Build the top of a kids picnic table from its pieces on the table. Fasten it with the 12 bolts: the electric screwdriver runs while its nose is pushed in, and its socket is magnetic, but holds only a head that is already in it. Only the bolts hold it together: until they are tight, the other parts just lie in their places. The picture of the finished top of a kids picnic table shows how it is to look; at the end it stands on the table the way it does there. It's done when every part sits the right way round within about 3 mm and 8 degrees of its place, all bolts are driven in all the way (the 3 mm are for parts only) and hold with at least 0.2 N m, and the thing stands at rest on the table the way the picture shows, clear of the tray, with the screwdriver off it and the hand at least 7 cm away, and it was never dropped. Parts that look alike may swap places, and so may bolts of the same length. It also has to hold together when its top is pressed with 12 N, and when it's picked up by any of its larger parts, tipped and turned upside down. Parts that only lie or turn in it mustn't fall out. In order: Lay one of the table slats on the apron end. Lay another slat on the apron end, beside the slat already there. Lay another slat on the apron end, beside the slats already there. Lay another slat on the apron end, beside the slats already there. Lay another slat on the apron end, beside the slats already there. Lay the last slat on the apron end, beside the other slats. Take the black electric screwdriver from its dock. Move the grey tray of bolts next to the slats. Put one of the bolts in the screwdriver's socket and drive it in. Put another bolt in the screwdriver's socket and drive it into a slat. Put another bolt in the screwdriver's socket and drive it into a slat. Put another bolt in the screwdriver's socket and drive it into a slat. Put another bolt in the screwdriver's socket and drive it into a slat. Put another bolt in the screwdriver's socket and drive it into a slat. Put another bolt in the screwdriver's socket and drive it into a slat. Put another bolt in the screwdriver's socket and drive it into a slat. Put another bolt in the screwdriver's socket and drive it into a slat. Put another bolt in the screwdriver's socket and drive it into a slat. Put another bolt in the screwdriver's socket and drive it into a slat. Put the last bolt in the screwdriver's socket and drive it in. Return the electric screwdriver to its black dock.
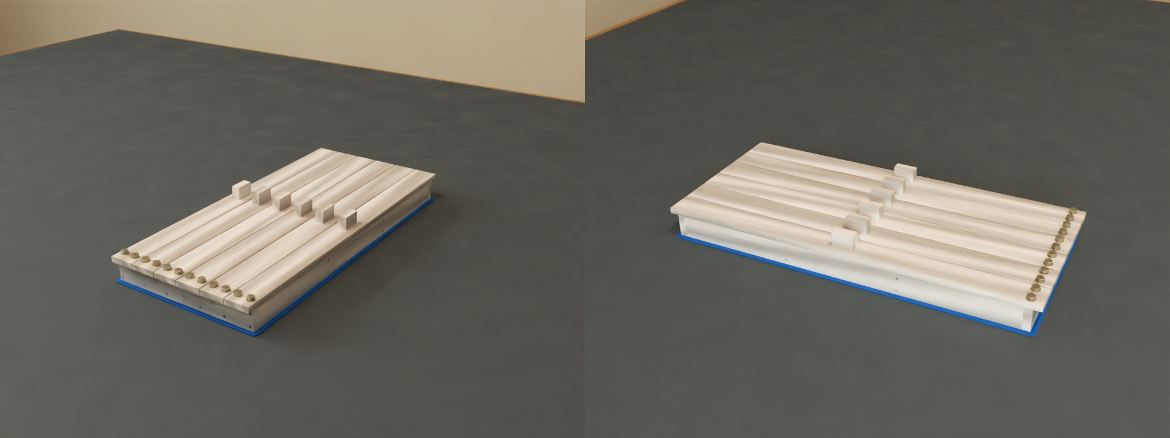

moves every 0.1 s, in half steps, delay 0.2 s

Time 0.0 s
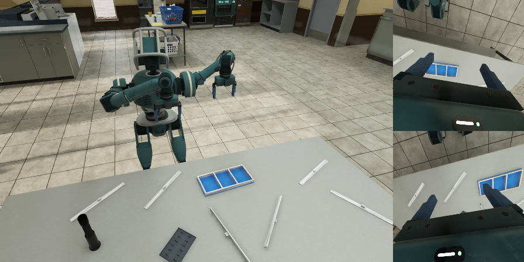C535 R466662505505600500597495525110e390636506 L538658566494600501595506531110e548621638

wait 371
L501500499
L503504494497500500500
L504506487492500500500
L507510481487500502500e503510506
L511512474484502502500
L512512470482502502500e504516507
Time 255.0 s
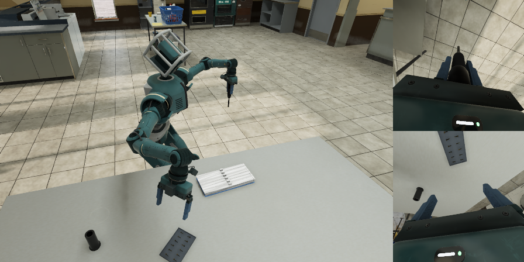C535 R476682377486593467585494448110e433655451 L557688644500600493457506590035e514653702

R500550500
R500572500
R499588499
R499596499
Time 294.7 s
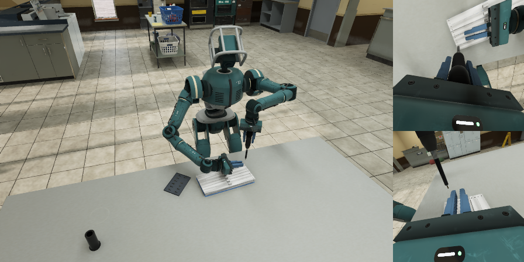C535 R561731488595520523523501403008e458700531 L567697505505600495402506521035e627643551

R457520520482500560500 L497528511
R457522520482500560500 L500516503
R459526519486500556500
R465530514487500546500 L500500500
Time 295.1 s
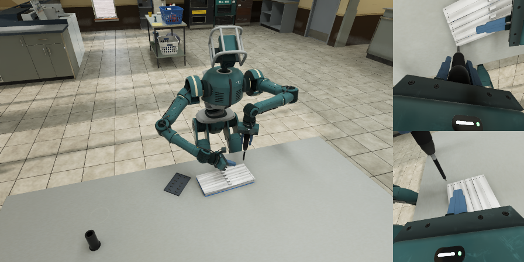C535 R550734491582554518523499403000e448686528 L566706510505600496402506521035e630647551

R476532508491500533500
R486530506496500518500
R496522504499500507500
R499514501
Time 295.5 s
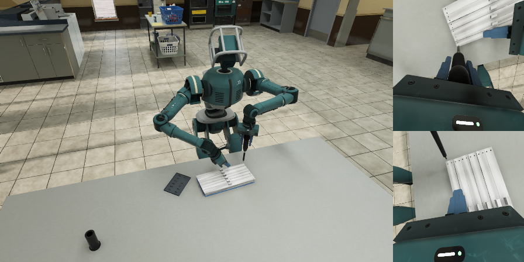C535 R542739493560579512523497403000e447678526 L566707510505600496402506521035e630648551

hold
R500502500
hold
hold
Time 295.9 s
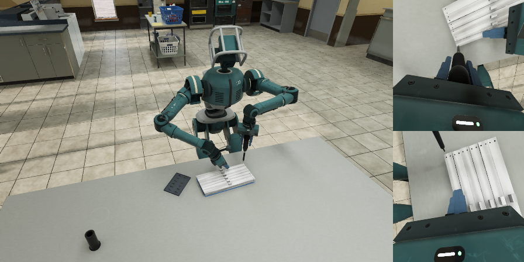C535 R541742494557581511523497403000e448678525 L566707510505600496402506521035e630648551

hold
hold
hold
hold
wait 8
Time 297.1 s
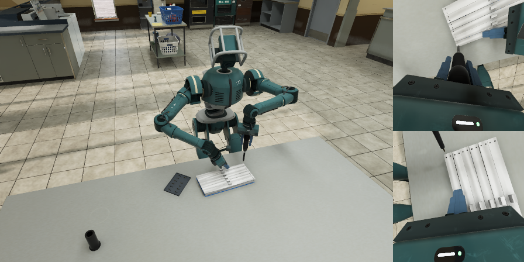C535 R541742494557581511523497403000e448678525 L566706510505600496402506521035e630648551

hold
hold
hold
hold
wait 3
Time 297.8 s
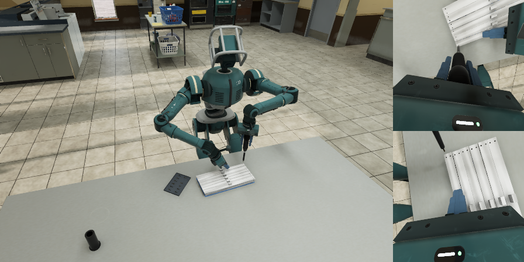C535 R541742494557581511523497403000e448678525 L566707510505600496402506521035e630648551

hold
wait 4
L499502501
L500508503
L500516503
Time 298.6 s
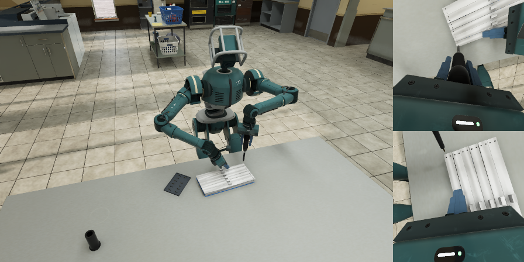C535 R541742494557581511523497403000e448678525 L566707510505600496402506521035e630648551

L500520503
L499520501
L499514501
L499510501
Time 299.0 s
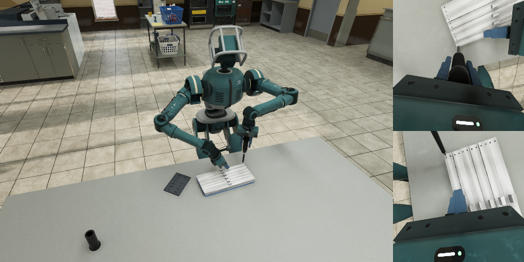C535 R541742494557581511523497403000e448678525 L566710511505600496402506521035e630649551

L499506501
L500504500
L500500500
hold
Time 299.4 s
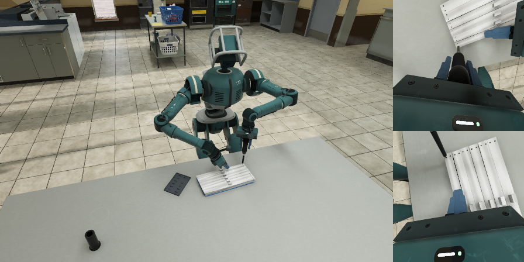C535 R541742494557581511523497403000e448678525 L566713511505600496402506521035e630651551

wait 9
L500500500
L500502500
L499504499
hold
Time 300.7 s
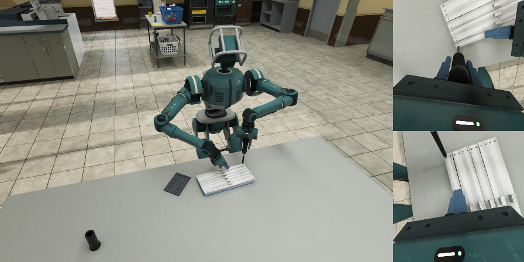C535 R541742494557581511523497403000e448678525 L566713511505600496402506521035e630651551

L500502500
hold
hold
hold
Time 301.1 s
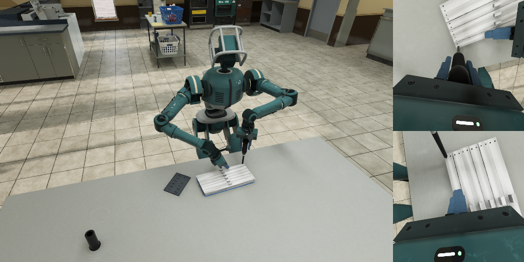C535 R541742494557581511523497403000e448678525 L566713511505600496402506521035e630651551

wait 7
L501502499
L500500497
hold
L501500499
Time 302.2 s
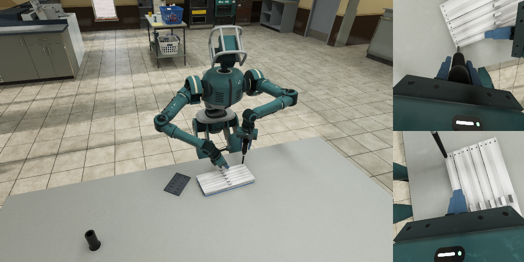C535 R541742494557581511523497403000e448678525 L566713511505600496402506521035e630651551

L503498500
L503498503
L499498504
L497498503
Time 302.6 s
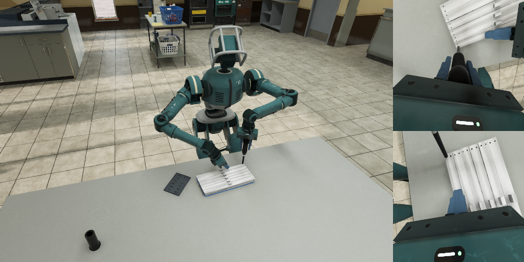C535 R541742494557581511523497403000e448678525 L566714511505600496402506521035e630651551

L496500502
L496500499
L497500497
L501500496
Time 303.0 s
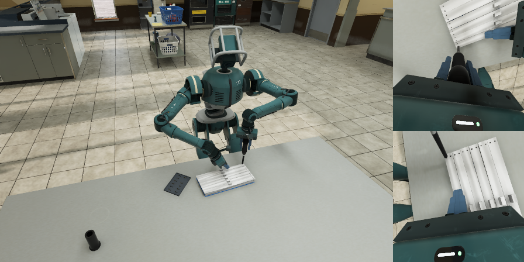C535 R541742494557581511523497403000e448678525 L566714511506600495402507521035e630651551

hold
L503500500
L501500501
L500500503
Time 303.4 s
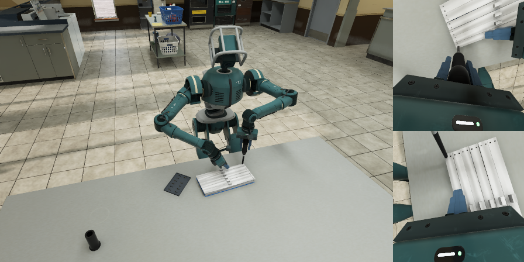C535 R541742494557581511523497403000e448678525 L566714511505600496402506521035e630651550

hold
hold
L500500500
hold
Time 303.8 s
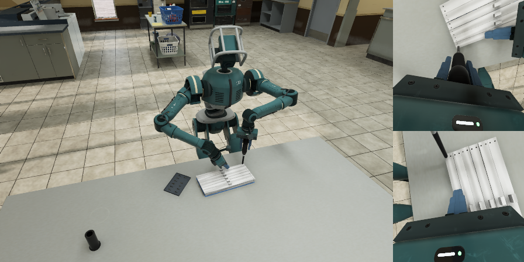C535 R541742494557581511523497403000e448678525 L566714511505600495402506521035e630651551

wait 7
L500504500
L500506500
L501512501
L501514501
L501514501
hold
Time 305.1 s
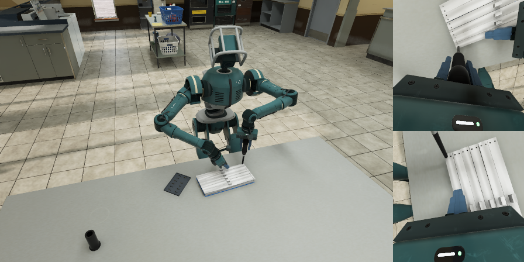C535 R541742494557581511523497403000e448678525 L566714511505600495402506521035e630652551

hold
R500502500
hold
R499504501 L500512500
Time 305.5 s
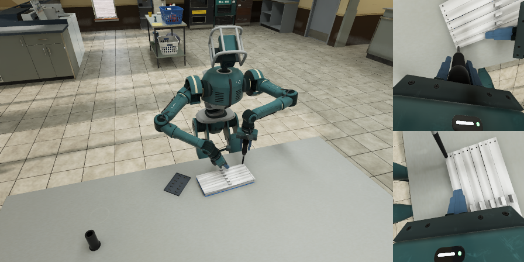C535 R541742494557581511523497403000e448678525 L566715511505600495402506521035e630652551

R497510503
R497516503
R497514503e501498499 L501512501
R499510501
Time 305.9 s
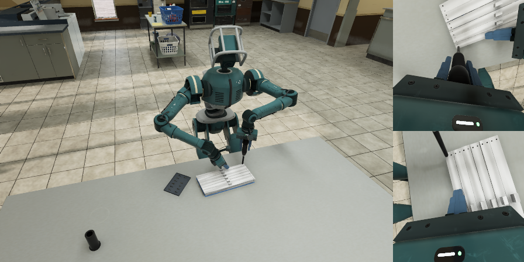C535 R540744494557581511523497403000e447679526 L566715511505600496402506521035e630652551

R499510501
hold
hold
hold
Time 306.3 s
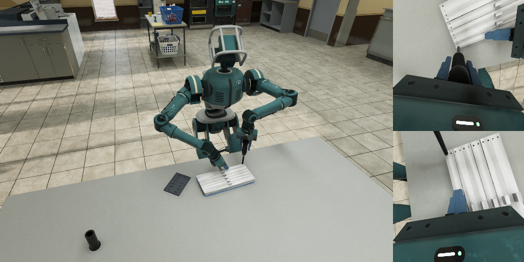C535 R540745494558581511523496403000e447678526 L566715511505600495402506521035e630652551

hold
hold
L501512501
hold
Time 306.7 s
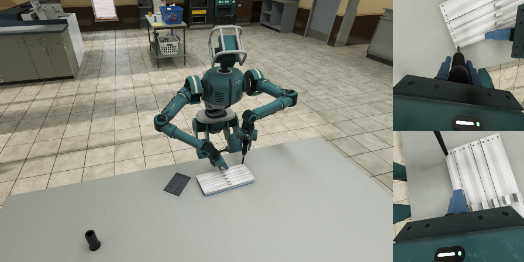C535 R540745494558581511523496403000e447679526 L566715511505600495402506521035e630652551

hold
hold
hold
hold
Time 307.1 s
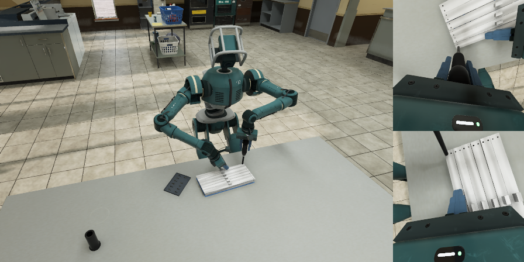C535 R540745494558581511523496403000e447679526 L566715511505600495402506521035e630652551

hold
hold
hold
hold
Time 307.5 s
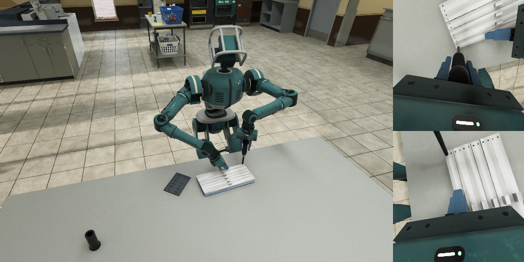C535 R540745494558581511523496403000e447679526 L566715511505600495402506521035e630652551

hold
hold
hold
hold
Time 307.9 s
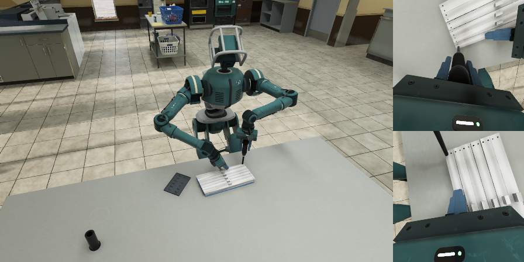C535 R540745494558581511523496403000e447679526 L566715511505600495402506521035e630652551

hold
hold
hold
hold
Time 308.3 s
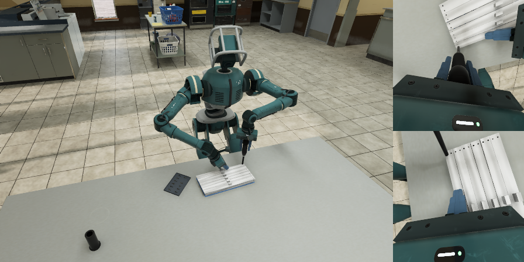C535 R540745494558581511523496403000e447679526 L566715511505600495402506521035e630652551

hold
R499510501
hold
hold
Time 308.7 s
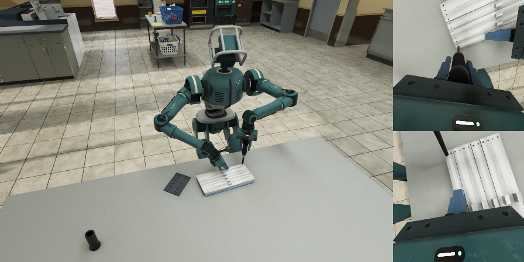C535 R540745494558581511523496403000e447679526 L566716511505600495402506520035e631652551

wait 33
L500506500
L500500500
L500492500
L500484500
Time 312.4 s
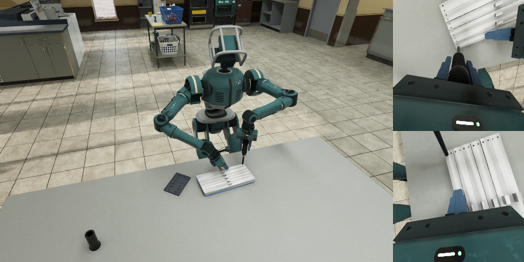C535 R540745494558581511523496403000e447679526 L566715511505600495402506521035e630652551

R499508501 L500472500
R499502501 L503460497
R499494501 L505458491
R497482500500500503500 L514452483
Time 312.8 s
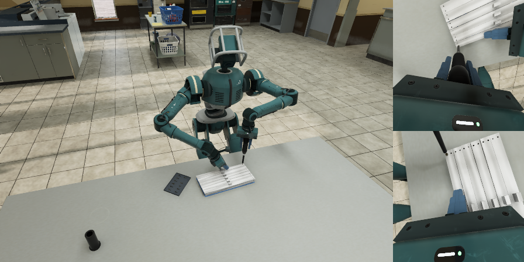C535 R540745495558581511523497403000e447679526 L566711511505600496402506521035e630651551

R494470497500502503500 L522444474
R479472493502506507500 L532440467
R460478487503510511514 L537438461
R437492479506516520509 L536444462
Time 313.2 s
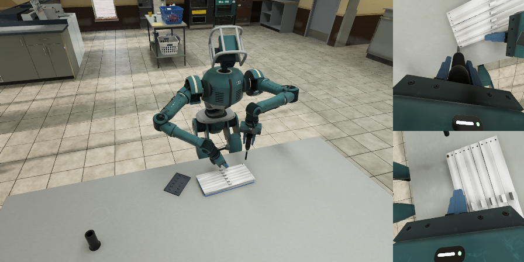C535 R539740494556582511522498403000e446677526 L570701507505600496402506521035e631646551

R419502472508522524500 L532452467
R406510469508528527500 L523464475
R400510469506530528500 L514476483
R400512469505530530500 L507488493
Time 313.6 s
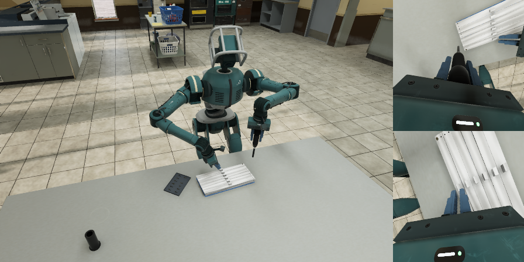C535 R523739490545589508509504400008e442672528 L577690499505600496402506521035e631642552

R400510469504530528500
R402510467502530530500 L500498500
R400510466501530528500e483482512
R402510467499532527500
